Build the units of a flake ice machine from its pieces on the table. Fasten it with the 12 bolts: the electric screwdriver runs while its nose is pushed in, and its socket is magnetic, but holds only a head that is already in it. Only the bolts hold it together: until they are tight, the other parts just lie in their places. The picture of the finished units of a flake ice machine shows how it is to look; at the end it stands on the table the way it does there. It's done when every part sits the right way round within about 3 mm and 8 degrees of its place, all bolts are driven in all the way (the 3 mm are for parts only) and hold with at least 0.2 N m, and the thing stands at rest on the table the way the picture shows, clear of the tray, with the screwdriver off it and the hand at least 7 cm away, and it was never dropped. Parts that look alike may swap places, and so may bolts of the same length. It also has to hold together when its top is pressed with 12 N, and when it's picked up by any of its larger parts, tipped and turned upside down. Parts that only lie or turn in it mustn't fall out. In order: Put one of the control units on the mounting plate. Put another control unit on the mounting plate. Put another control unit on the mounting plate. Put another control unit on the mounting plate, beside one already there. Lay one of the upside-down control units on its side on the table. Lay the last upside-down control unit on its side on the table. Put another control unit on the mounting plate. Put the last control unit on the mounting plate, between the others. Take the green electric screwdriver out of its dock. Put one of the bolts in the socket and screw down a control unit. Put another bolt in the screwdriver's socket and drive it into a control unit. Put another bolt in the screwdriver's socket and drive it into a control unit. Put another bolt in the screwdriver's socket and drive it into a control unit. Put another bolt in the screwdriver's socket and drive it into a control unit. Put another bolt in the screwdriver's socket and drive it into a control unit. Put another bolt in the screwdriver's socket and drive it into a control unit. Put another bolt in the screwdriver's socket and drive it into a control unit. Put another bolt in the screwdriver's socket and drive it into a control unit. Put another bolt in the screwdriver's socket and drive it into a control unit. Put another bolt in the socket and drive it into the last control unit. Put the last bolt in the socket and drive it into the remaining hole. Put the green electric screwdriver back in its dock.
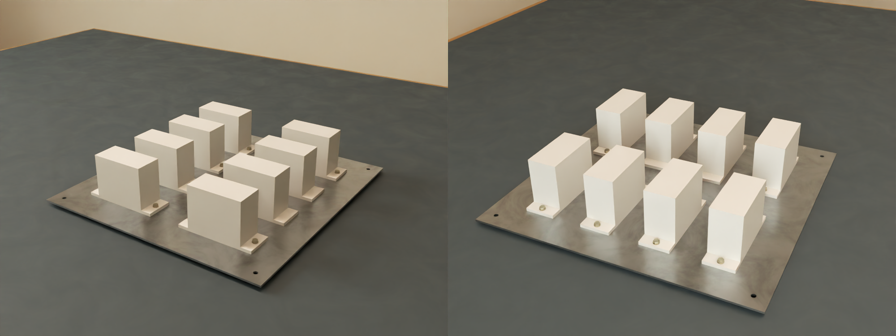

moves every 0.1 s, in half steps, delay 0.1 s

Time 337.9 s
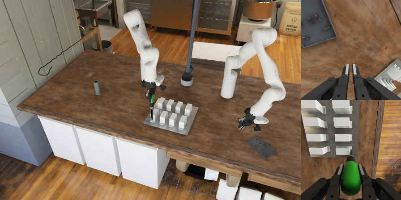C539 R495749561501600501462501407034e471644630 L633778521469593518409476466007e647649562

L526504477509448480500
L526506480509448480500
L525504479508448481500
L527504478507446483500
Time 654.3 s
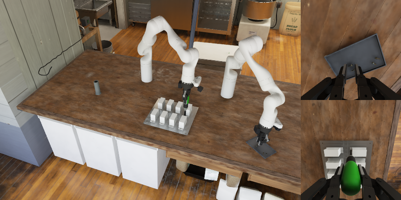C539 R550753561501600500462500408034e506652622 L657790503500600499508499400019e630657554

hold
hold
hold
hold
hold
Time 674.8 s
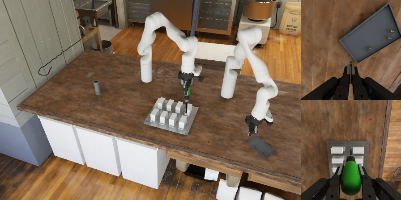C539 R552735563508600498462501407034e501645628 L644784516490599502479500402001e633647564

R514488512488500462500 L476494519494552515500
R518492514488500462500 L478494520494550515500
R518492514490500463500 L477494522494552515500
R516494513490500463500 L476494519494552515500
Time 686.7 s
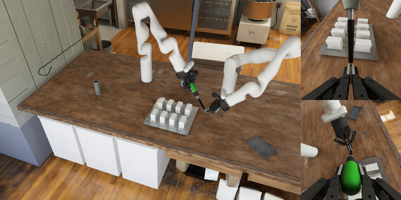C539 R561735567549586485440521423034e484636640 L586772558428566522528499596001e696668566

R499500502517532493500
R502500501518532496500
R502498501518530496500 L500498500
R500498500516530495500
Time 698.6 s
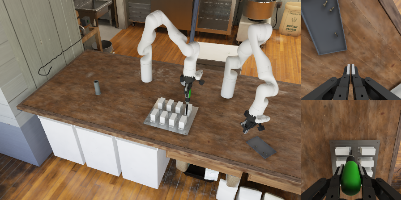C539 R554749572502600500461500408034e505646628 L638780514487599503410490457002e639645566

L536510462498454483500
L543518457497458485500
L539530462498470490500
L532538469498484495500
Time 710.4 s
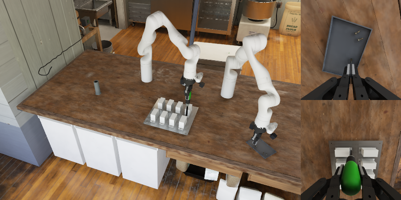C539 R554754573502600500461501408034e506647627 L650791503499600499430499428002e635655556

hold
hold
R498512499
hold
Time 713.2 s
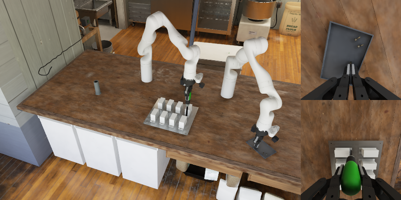C539 R554755573502600500462501407034e506648627 L653794499500600500430500428002e636658552

hold
L501494498
L497488501500500500507
L497484501
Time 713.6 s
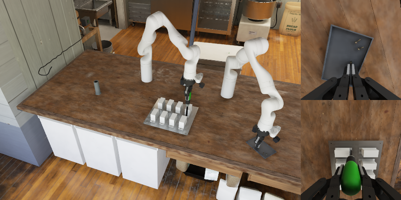C539 R554755573502600500462501408034e506648627 L653792499500600500430500428002e637658553

L496488503
L498494504
hold
hold
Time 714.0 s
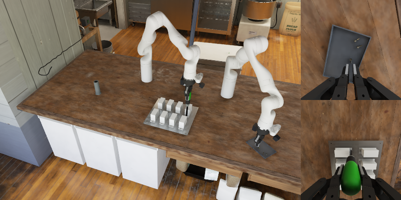C539 R555755573502600500461501408034e506648627 L653790499500600500430500428008e636657554

hold
hold
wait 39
L500504500
L500508500
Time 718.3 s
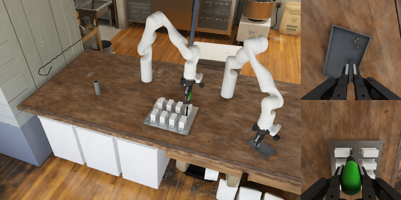C539 R555755573502600500461501408034e506648627 L653791499500600500430500428008e636657554

L500512500
L502514501
L502514501
L499514502
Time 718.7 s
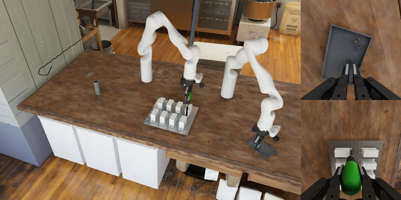C539 R555755573502600500461501408034e506648627 L653793499500600500430500428008e636658552

L498510499
L500508500
L500504500
L500504500
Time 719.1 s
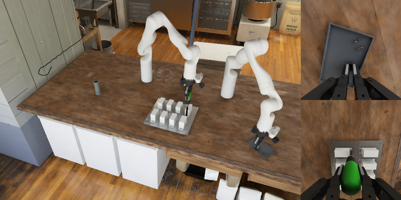C539 R555755573502600500461501408034e506648627 L653795499500600500430500428008e636659552

hold
L500506500500500500492
hold
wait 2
L501500503
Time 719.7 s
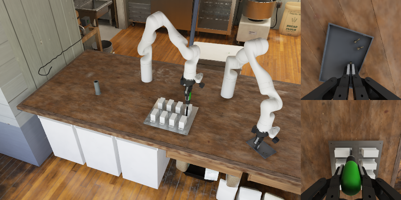C539 R555755573502600500461501408034e506648627 L653795499500600500430499428001e636659552

hold
hold
L500504500
hold
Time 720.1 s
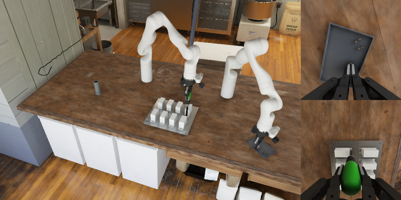C539 R555755573502600500461501408034e506648627 L653795499500600500430500428001e636659552

hold
hold
hold
hold
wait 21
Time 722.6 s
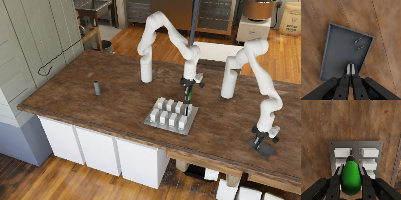C539 R555755573502600500461501408034e506648627 L653795499500600500430500428001e636659552

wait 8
R499506502 L500498500
R499494502 L499484502
R499474502 L492466511499504502500
R498452499 L476450524501510503500
R499426497 L463456539502520505500
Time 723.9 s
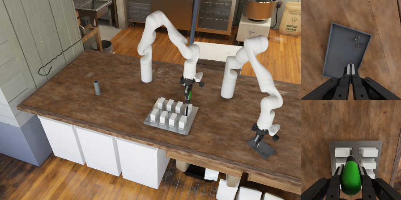C539 R554750573502600499461500408034e505646628 L651789502499600500428499431001e636654556

R499422497 L456470545501536512500
R501434498499498497500 L460486545503546515500
R506444492497498489500 L464492538502550517500
R509460487495500479500 L467492532500550518500
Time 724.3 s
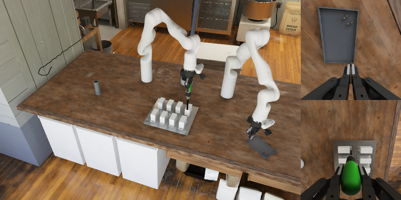C539 R555736572505600498462500407034e503643632 L642785510490599503411492455001e641649562

R510480490494500469500 L470492531499550520500
R508488493489500465500 L470492531498548521500
R507490495487500461500 L469490529496548520500
R507492495488500462500 L472492528494548520500
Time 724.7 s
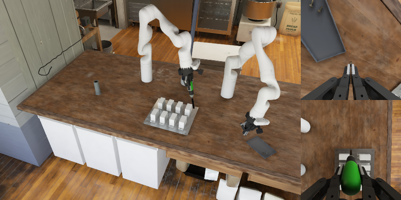C539 R557734570528596492463503407034e491638637 L636783517478597506403479489001e650647565

R506494492489500465500 L471494530491548520500
R507496495493500471500 L471492530490546522500
R506494494493500478500 L469490529490546522500
R505496496496500486500 L471490525489548521500
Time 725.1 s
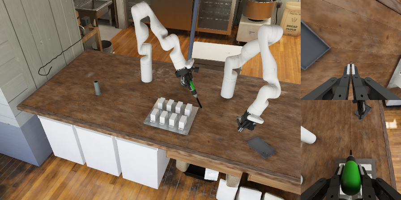C539 R559733569547587486464505407034e481636640 L629781523467594509409466524001e659647567

L470492527487548520500
R502498501501500498500 L471492530486546522500
L470492531485546524500
L471494530482546525500
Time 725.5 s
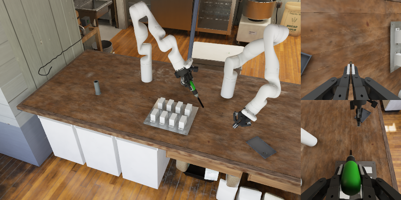C539 R559733568549586486464505407034e479636640 L623779529457590513429458557001e669648569

L467494532482544525500
L468492531480544525500
L468492531480546525500
L468492531477546526500
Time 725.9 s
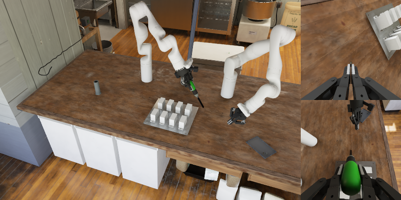C539 R559733568549586486464505407034e479636640 L616777535447583516460459582001e679652571

L464492533474544527500
L466492534472544528500
L466490534471544530500
L464490538468544531500
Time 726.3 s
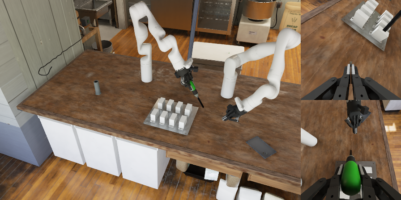C539 R559733568549586486464505407034e479636640 L609776543437576519496472596001e691659572

L459488544467542532500
L448486547469538529500
L437484550477528522500
L429486548486516513500
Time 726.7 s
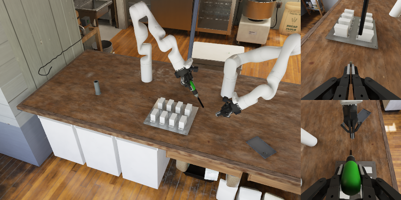C539 R559733568549586486464505407034e479636640 L598773552429567522526495596001e702668571

L434492539493506505500
L447498526
L465500515
L478500507
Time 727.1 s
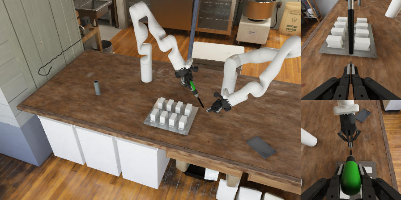C539 R559733568549586486464505407034e479636640 L587772559428566522529499596001e698668568

hold
hold
hold
L500500500
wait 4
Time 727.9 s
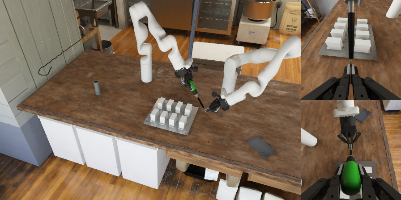C539 R559733568549586486464505407034e479636640 L586772559428566522528499596001e697668567

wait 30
R503502499
R505506498
R508508498 L500498500
R508506498
R508506498
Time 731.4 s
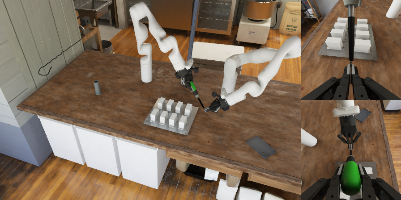C539 R560734568549586486464505407034e480637639 L586772559428566522529499596001e697668567

R505506498
R504506500505510496500
R502504501512522495500
R501500503516528495500
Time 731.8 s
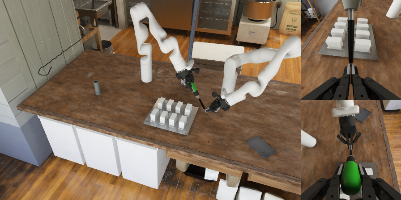C539 R561735568550585485459508409034e480637639 L586772559428566522528499596001e697668567

R502498501518530496500
R501500503516532495500
R499502502516532495500
R500500500516532495500
